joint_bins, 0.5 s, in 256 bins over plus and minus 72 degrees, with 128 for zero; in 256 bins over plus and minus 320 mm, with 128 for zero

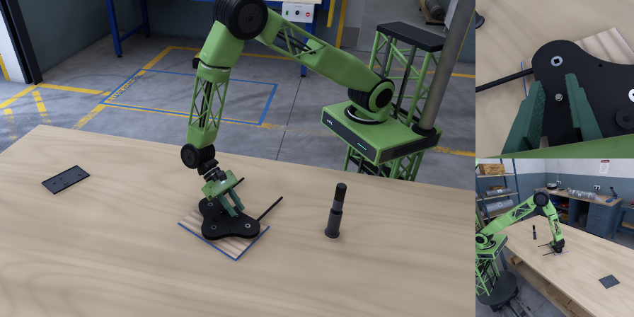R joints -2 54 112 63 59 16, 734 209 48, -28 75 -60, 94 35 0, 27. Torso joints 640. Base. Camera 1120 1028 923, -34 -74 -59, -91 42 0

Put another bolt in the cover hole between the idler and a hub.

115 114 134 94 80 170 66 128 128 128 128
